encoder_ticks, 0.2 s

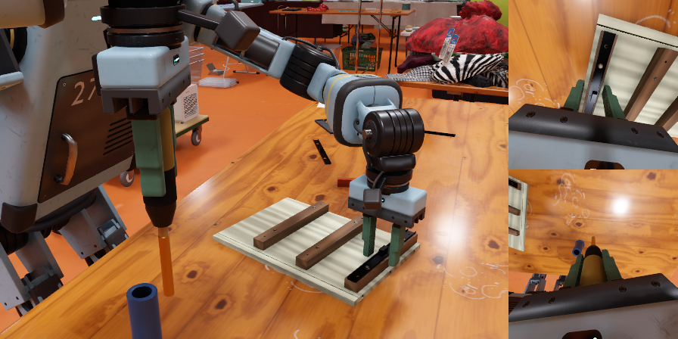R joints 131 65 -94 120 -77 97 37, 409 -307 297, 0 0 -100, 31 -95 0, 32. L joints 89 12 -79 66 -113 85 -55, 566 66 38, 0 0 -100, -95 31 0, 36. Torso joints 438. Base. Camera 668 -663 471, -38 85 -37, 91 41 -2
3541,2791,975,3418,1172,3147,2471,32,3062,2186,1146,2800,757,3018,1417,36,438,0,0,2048

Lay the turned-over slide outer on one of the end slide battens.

3542,2791,976,3417,1173,3147,2472,0,3070,2192,1150,2817,762,3030,1425,36,438,0,0,2048
